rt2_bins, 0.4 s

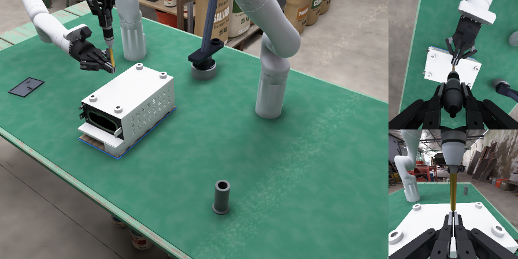R 400 -97 190, 0 99 -15, 100 0 0, 2. L 400 -74 368, 1 0 -100, -94 -34 -1, 29. Camera 1078 749 826, -61 -45 -65, -60 80 1

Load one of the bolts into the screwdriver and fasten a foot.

0 128 128 128 128 128 128 255 128 128 130 128 128 128 255
